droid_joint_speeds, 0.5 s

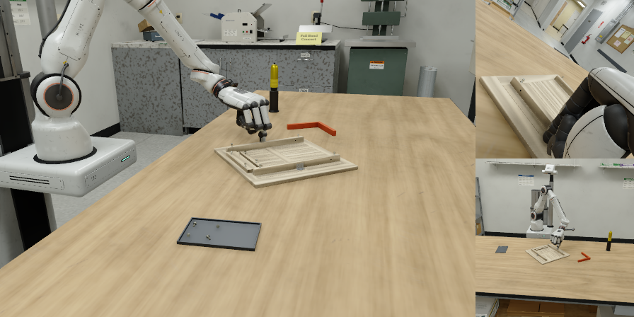R joints -47 22 119 -99 60 116, 578 277 788, 32 -12 -94, 88 -34 34, 0, tips 30 62 114, 25 65 176, 9 62 106, -14 57 94, -31 55 84. Torso joints 380. Base. Camera 858 -901 1167, -28 90 -34, 96 29 -1

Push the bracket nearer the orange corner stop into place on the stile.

[0.02, 0.01, -0.01, -0.01, -0.01, 0.01, 1.00, 0.000, 0.000, 0.000, 0.001, -0.002, -0.001, 0.000, 0.000, 0.000, 0.000, 0.000, 0.000, 0.000, 0.000, 0.000, 0.000, 0.000, 0.000, 0.000]
